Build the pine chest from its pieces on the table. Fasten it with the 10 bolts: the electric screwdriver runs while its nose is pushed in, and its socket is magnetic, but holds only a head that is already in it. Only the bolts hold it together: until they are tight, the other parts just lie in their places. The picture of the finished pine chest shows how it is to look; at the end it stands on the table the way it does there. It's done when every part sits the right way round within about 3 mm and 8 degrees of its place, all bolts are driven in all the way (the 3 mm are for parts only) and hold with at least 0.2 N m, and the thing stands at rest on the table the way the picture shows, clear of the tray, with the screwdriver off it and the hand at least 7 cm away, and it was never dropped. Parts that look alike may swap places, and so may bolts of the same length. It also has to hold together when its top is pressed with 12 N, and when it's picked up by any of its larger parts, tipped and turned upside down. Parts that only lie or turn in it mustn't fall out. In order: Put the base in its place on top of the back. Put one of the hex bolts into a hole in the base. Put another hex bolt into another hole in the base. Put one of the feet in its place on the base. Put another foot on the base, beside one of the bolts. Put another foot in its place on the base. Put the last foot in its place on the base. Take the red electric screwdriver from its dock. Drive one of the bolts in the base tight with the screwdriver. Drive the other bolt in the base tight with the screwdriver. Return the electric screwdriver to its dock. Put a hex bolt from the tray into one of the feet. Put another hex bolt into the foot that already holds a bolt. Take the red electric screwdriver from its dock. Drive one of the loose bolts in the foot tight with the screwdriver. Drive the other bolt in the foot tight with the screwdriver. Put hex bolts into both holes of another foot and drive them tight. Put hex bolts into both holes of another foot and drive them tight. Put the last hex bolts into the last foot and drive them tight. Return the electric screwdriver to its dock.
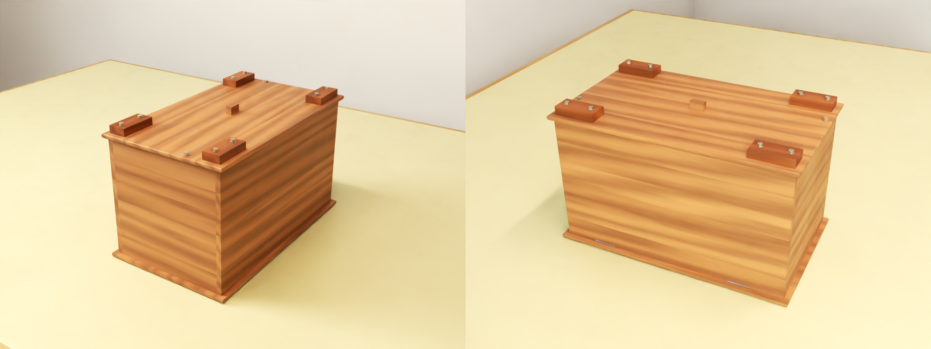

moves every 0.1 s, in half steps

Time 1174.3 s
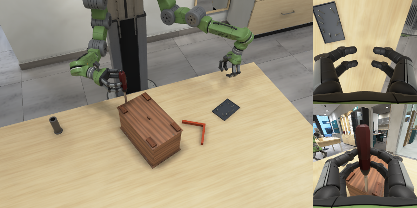C549 R463720472591498459460505409023t519479644i518518644m482519644r482480644e414746571 L607771547478596486449500586034t518525631i518475631m482476630r482524630e557708599

R499490504
hold
hold
hold
R498498502
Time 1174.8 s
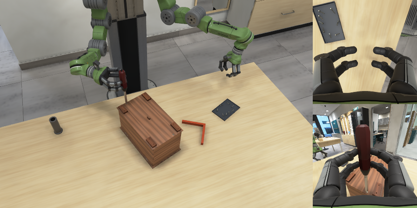C549 R463719472591498459459504409023t519479644i518518644m482519644r482480644e414745571 L607771548478596486449501586034t518525631i518475631m482476630r482524630e557708599

hold
hold
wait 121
R496492499500502500500
R493484495500504500500
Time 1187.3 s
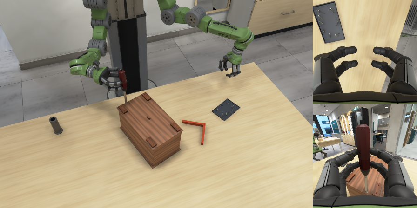C549 R463718472591498459459504409023t519479644i518518644m482519644r482480644e414745571 L607771548478596486449501586034t518525631i518475631m482476630r482524630e557708599

R485474481500510500500
R473466465500516500500
R460462445500522500500
R451466429500526500500
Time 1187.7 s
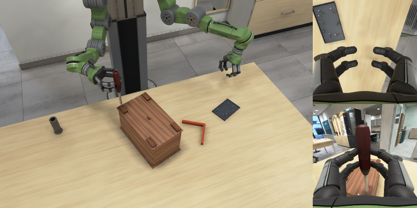C549 R456712462585498448448505415023t519479644i518518644m482519644r482480644e413743567 L607771548478596486449501586034t518525631i518475631m482476630r482524630e557708599

R444472420500528500500
R441478415500528500500
R437482413500528500500
R440488411500528500500
